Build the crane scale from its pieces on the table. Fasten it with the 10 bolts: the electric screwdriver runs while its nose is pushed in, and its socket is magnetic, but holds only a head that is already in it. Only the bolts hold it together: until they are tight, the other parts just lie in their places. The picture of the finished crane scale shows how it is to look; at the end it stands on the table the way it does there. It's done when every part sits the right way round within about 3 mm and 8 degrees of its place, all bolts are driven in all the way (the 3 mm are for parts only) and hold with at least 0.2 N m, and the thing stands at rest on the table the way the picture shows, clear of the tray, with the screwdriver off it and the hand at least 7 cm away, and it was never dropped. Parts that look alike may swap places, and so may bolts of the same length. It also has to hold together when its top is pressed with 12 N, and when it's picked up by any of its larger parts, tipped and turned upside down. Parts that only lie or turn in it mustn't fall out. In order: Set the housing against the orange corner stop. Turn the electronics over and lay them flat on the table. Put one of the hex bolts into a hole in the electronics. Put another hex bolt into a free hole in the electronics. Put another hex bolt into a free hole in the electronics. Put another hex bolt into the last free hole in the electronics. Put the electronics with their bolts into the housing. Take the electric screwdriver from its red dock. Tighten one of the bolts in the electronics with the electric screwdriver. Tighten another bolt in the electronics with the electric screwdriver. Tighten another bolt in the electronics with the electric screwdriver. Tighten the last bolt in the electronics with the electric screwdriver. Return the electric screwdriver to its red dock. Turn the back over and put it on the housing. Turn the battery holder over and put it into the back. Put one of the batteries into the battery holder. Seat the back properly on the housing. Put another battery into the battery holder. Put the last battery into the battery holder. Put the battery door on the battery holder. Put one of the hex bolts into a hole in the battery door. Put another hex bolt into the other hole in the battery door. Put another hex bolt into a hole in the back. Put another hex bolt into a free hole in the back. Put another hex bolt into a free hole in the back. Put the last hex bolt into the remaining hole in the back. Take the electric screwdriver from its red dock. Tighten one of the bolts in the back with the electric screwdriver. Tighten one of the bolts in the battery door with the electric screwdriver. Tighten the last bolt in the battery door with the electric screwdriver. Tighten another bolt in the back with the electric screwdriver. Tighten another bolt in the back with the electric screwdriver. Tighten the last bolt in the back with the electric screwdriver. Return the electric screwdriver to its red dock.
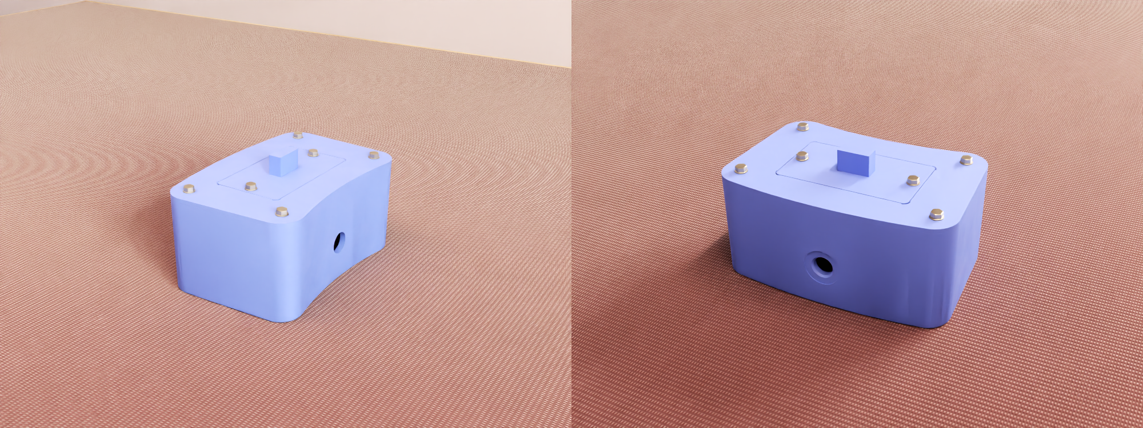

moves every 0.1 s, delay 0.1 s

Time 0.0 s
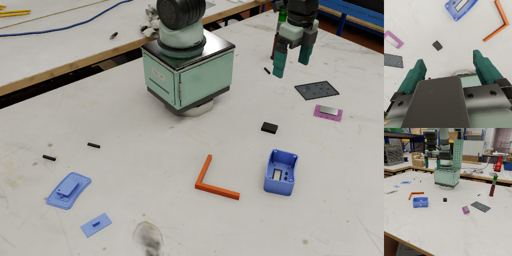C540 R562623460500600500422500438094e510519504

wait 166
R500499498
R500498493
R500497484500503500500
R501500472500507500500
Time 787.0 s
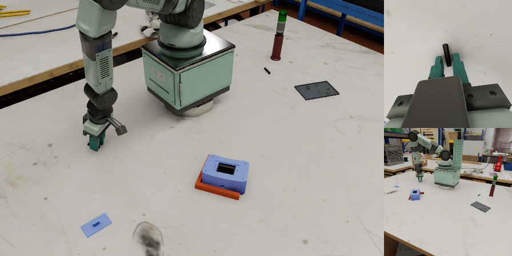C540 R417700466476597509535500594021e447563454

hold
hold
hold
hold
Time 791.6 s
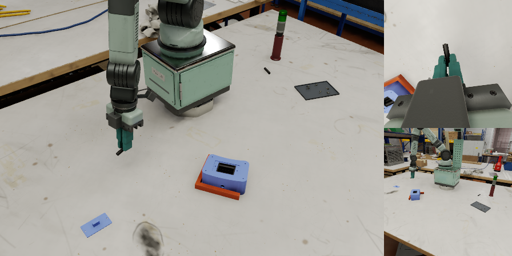C540 R448674437492599488418500557009e464538467

R521498490501481499500
R521498491501481499500
R522498491501480500500
R521499491502481500500e499501499
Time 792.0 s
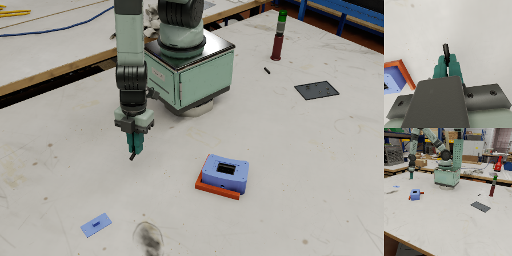C540 R457673433496599488405500533009e465538467

R521499492502481500500
R521500493501481499500
R522500493501481499500
R521500492502481500500
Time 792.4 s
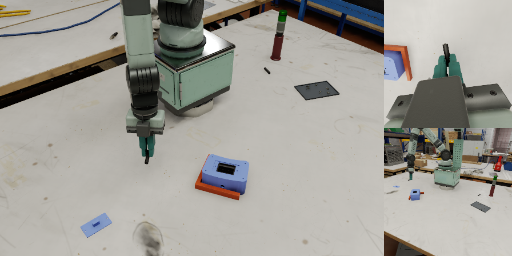C540 R466673429500599489400500504009e465539466

R521500493502481500500
R523500495501481500500
R523500497501481500500
R523501498501481501500
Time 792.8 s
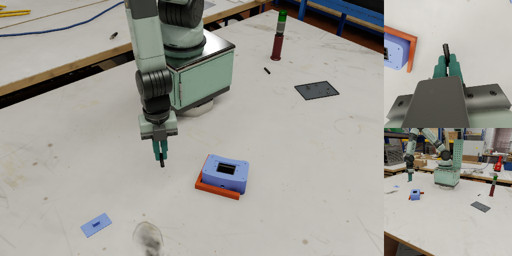C540 R475673426502600492403501477009e465540464

R522501498501481501500
R522502498501481501500
R521502497501481500500
R522501498502481501500
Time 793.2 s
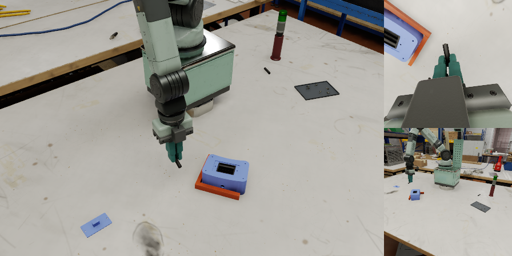C540 R485673426503600494413500450009e468542462

R522502499502481501500
R521503499501481501500
R522502499501481501500
R522501500501481501500e505506493
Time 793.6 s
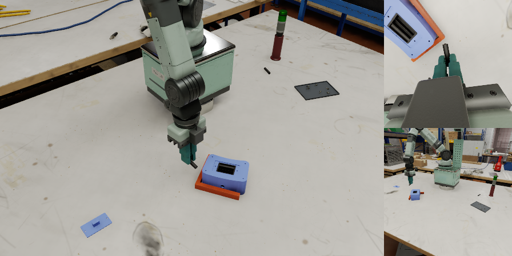C540 R494674425503600498431500428009e470544459

R523502501501481501500
R524504502500481501500
R529507503500482501500
R533509504500483501500
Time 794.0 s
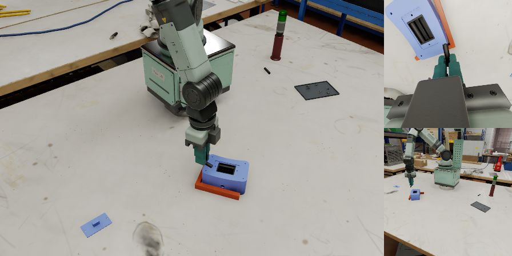C540 R504675425502600499453500411009e474546456

R528510504500488501500
R521512504500493500500
R511511501500497500500
R504509500
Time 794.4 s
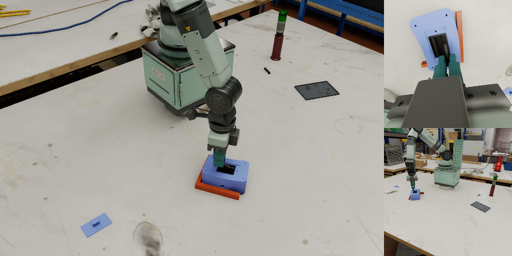C540 R516680427501600500471500404009e483550452

R501506500
hold
hold
hold
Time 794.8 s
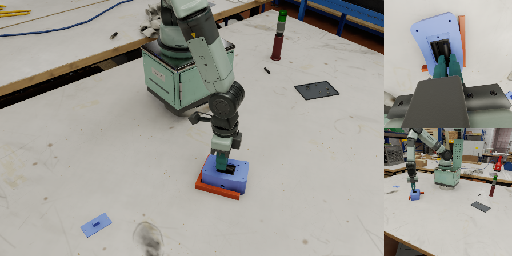C540 R517682427500600500471500404009e485552450

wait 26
R500501499
R500502499
R500504499
R501505500
R501505500
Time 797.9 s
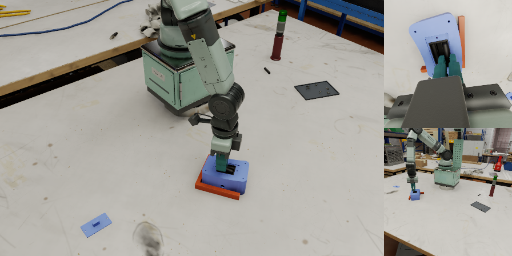C540 R517683426500600500471500404009e485553450

R500504500
R500504500e497504497
R500503500
R501502499
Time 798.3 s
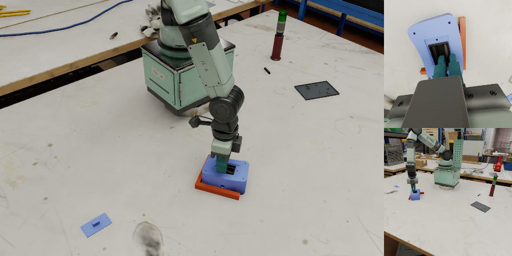C540 R517685427500600500471500404009e485554449

R501501499500500500514
R501501499500500500505
hold
R500500500
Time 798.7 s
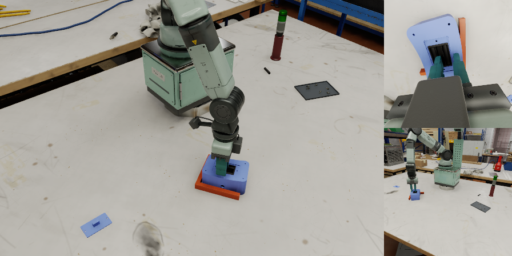C540 R517686426500600500472500404021e485555448

hold
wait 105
R500498501
R500493502
R504486505
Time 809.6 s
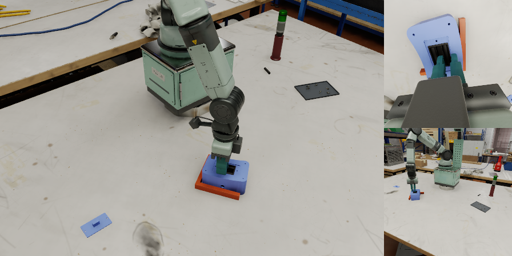C540 R517686426500600500471500404014e485555448

R513479515500501500500
R522476526500502501507
R528479536501505501500
R529484541501507502500
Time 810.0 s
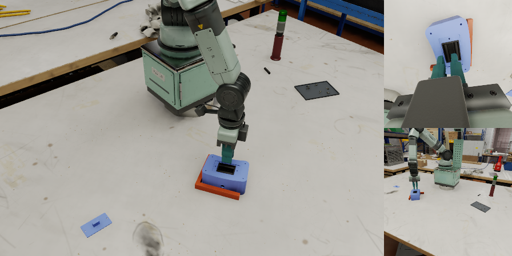C540 R522677433500600500470500405014e489547454

R529489545501509502500
R527491546501510502500
R525492548502510502500
R523493548502510502500
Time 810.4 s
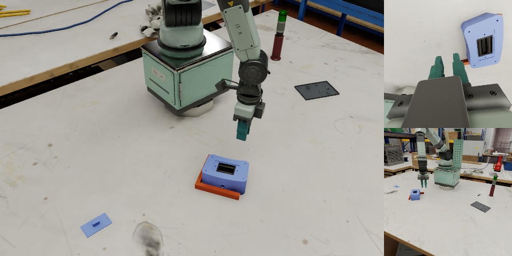C540 R534672451497600501458500409021e503540463

R521495549502510502500e527492520
R519497549502510502500
R518498550502510502500
R518500551502510502500
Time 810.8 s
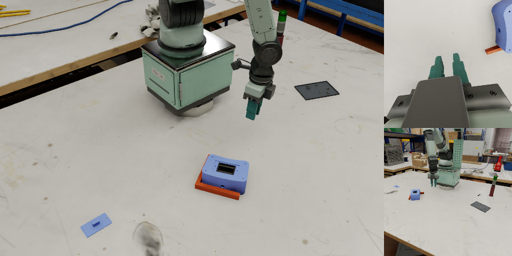C540 R543670472494600504445500416021e516536473

R519502552502511502500
R521503553502511502500
R523503552502510501500
R525503554502510501500e528506524
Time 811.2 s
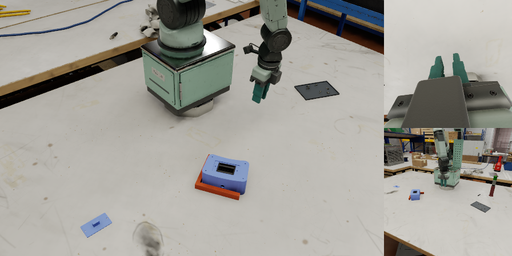C540 R552670493492599507433500426021e529535484

R524505552502510502500
R523506549502510502500
R524505549503510501500
R523504550503510501500
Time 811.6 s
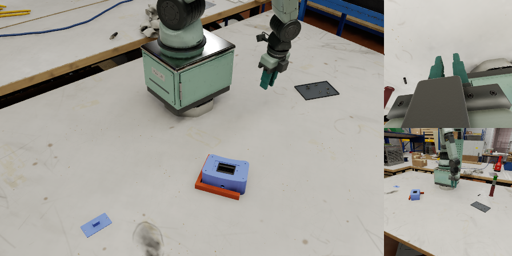C540 R562672516491599510423499437021e541538495

R522506551502511501500
R522507551502511501500
R520508551503510500500
R518509551503510500500
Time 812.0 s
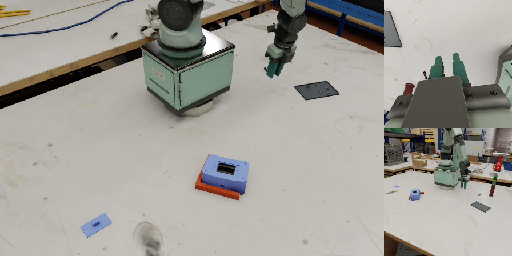C540 R571674537491598515414499450021e551542507

R515512550503510501500
R511516549502509501500
R508522550502508500500
R505526545502507500500
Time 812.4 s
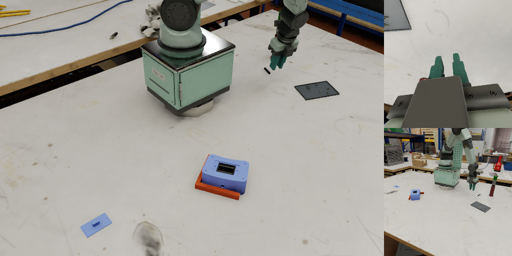C540 R578680559492598519407499463021e559549521

R503527533
R503526520501502500500
R502520508
R500513502
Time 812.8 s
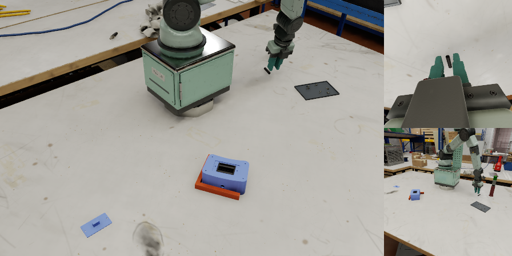C540 R580691573493597521405499469021e566559533

R500507501500500499500
R500502500
hold
hold
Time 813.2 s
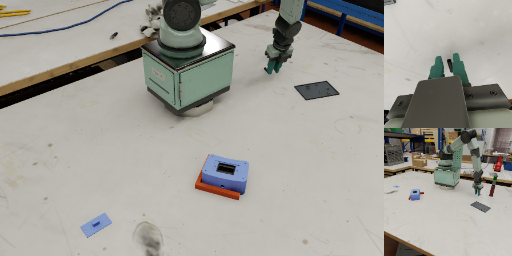C540 R580695574493597522405500469021e567562535

hold
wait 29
R499500505498500500500
R496500511496500499500
R494501517491500497500
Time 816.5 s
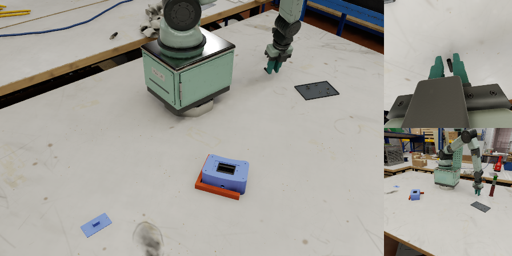C540 R579694575494598520405500469021e567562536

R494502518487500496500
R495502518484499495500e470497569
R496501515484500494500
R495501513483500494500
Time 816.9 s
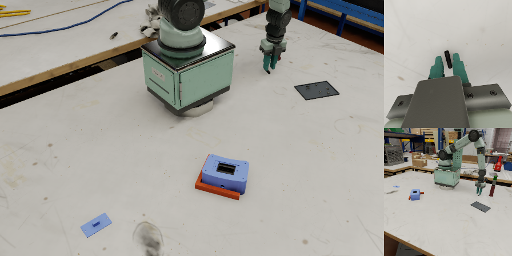C540 R577695582499600501405500469021e558560560

R496502510484500494500
R497504508486500495500
R499505506490499497500
R500505504494499498500
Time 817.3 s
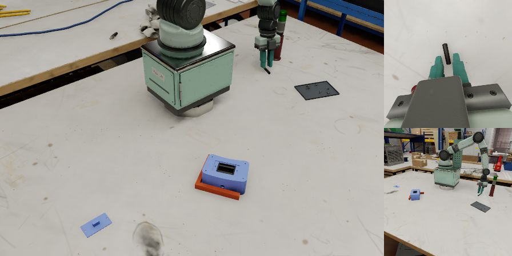C540 R576696587507598480405500469021e544563583

R500504501
R500504499
R500505499
R500505500
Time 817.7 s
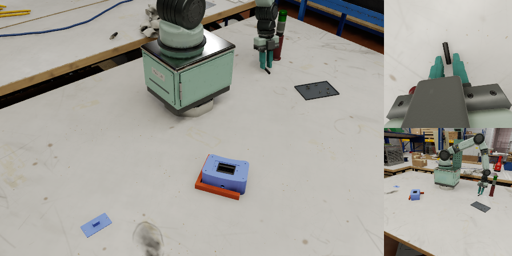C540 R576698587508597477405500468021e541566587

R501503500
R501502500
hold
hold
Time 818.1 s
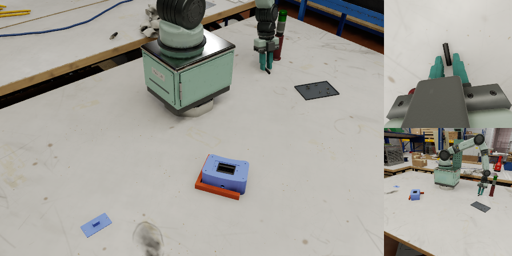C540 R576700587508597477405500468021e542567587

R500500500500500500479
hold
hold
hold
hold
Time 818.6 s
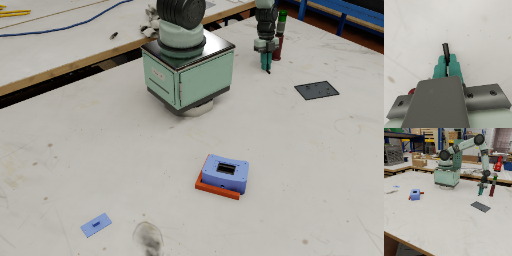C540 R576700587508597477405500468009e542567588

hold
hold
hold
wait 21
R500496500
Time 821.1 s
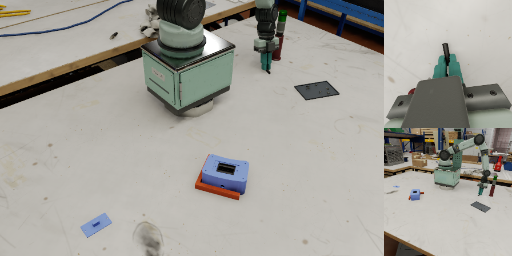C540 R576700587508597477405500468009e542567587

R500490500
R501479497500501500500
R501468491500503500500
R501462480500506500500
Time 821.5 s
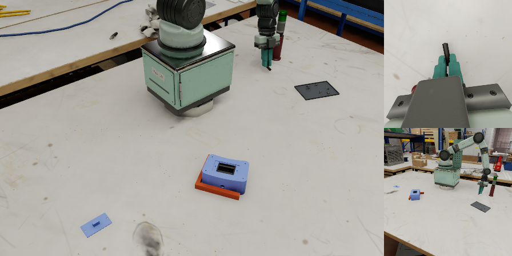C540 R576693586508597477405501469009e541564586

R499463469501510501500
R499468461502514501500
R498475457502518501500
R496481453501519500500
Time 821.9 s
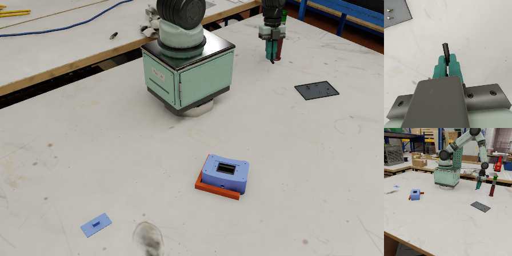C540 R576679573504597478401501485009e539549575

R493485452501519500500
R492487453502519500500e505482465
R492488452502519500500
R491489452502519500500
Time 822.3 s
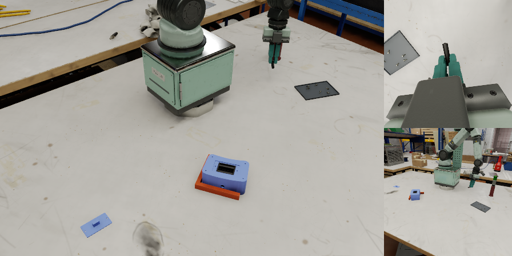C540 R573672552498598481401501514009e541541561

R491491451502519500500
R489492452502519500500
R485492455502519499500
R482492455502520499500
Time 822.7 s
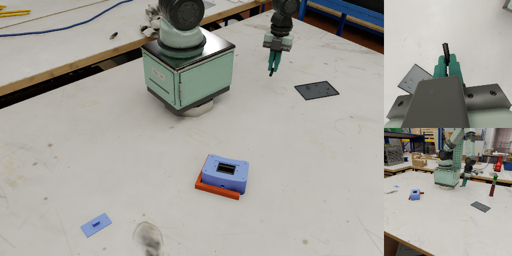C540 R569668532493599485409500541009e542535546

R479494454502520499500
R481496454501519499500
R483497454501519499500
R484498454501519499500
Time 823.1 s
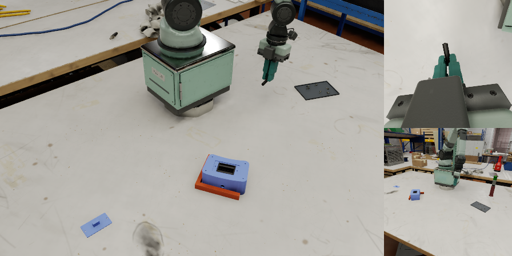C540 R561666512492599490425500566009e540531531

R483498454501519498500
R484498454501519498500
R484499453501520498500
R485500453501520498500
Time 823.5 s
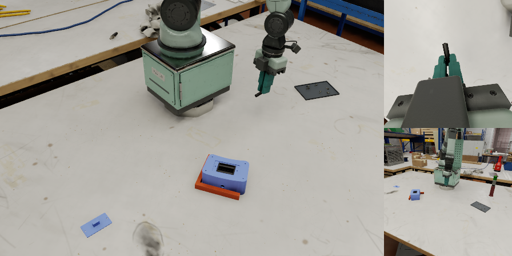C540 R554665492492600495446500584009e538530516

R486501454501519498500
R486503453501519498500
R487504453500519498500
R486504455500519498500
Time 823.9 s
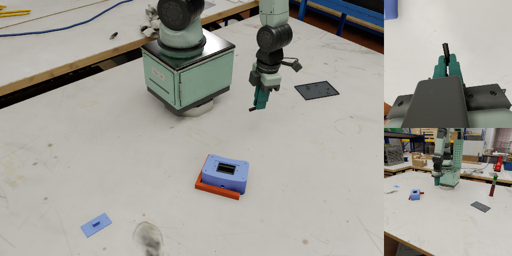C540 R547666473494600499473500596009e534531500

R483505454500519498500e488508466
R481506455500519498500
R478507454500519498500
R476509456499518498500
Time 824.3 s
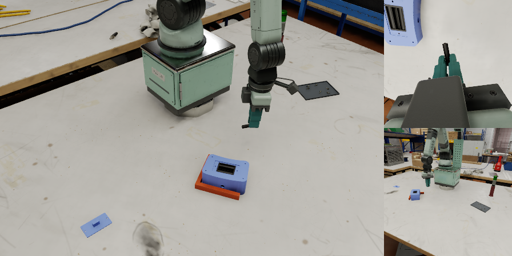C540 R540668453497600500501500600009e530534485

R473511456499518498500
R473514459500514499500
R474518463500510499500
R479519472499507499500
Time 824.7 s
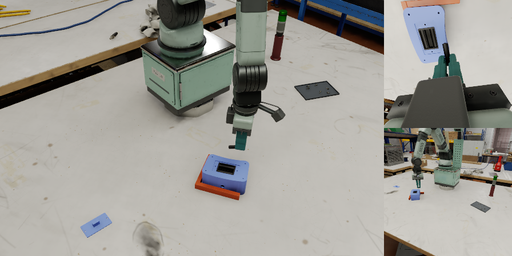C540 R529674435499600501524500597009e524540471

R486518483
R492516491
R497512496
R499508499
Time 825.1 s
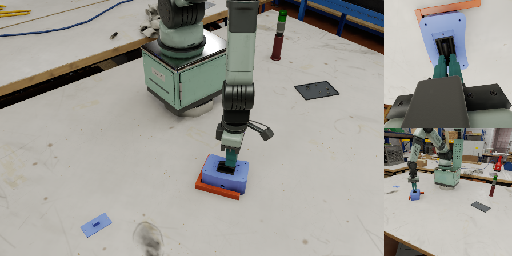C540 R523681428500600500528500596009e520547462

hold
hold
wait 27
R500501500
R500502500
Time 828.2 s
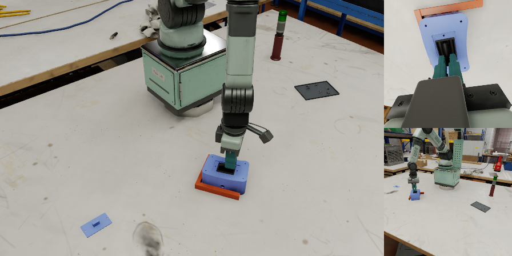C540 R523682428500600500528500596009e520549461

R500504500
R499505500
R499505500
R499505500
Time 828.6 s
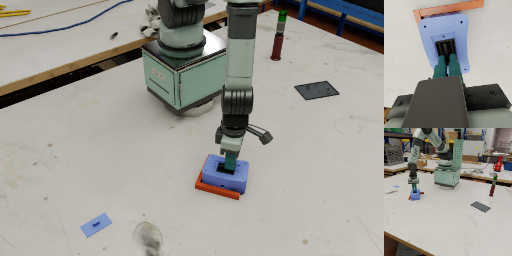C540 R523684428500600500528500596009e520550460

R499504500
R499504500
hold
R499502499500500500515
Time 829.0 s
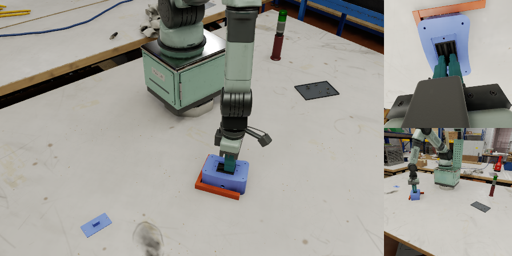C540 R523686428500600500528500596009e520551458

R498501499500500500506
hold
hold
hold
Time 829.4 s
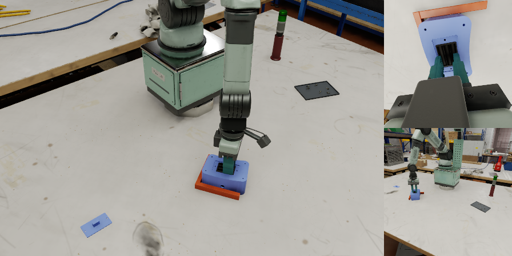C540 R522686428500600500528500596015e519551458

hold
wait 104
R500496501
R498490501
R488485497500499500500
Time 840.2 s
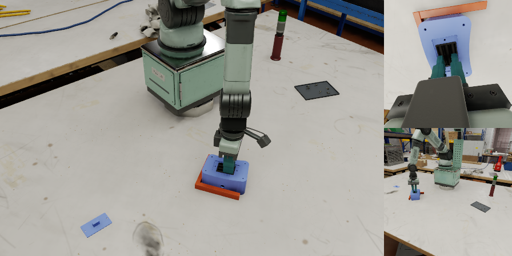C540 R522685428500600500528500596015e519551458

R475484492501497500507
R462487487501493500500e468491495
R454490484500488500500
R449494482500486500500
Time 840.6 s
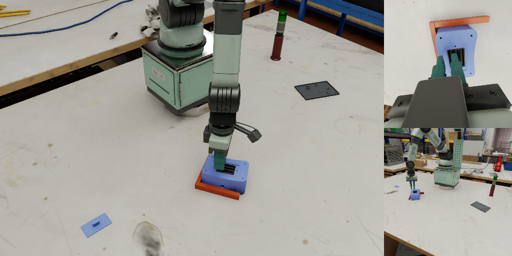C540 R513679425501600500523500597019e511546459

R448496481500485500500
R451499480500485500500
R451501478500484501500
R453502476500485501500
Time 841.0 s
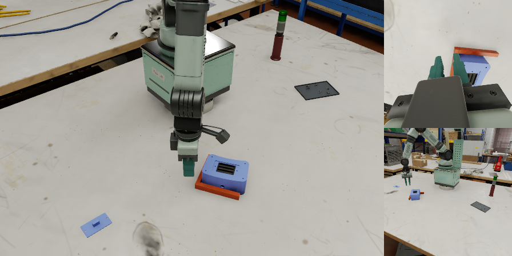C540 R491677417501600500501500600022e494547455

R453503474500485500500
R452504474500484500500e459515491
R452505476500484500500
R452506477499485500500
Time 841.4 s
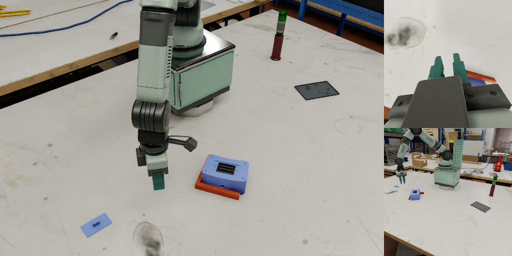C540 R471679406500600501478500598022e479552451

R453506477499485500500
R453507477500485500500
R453509478500485500500
R452514480500485500500
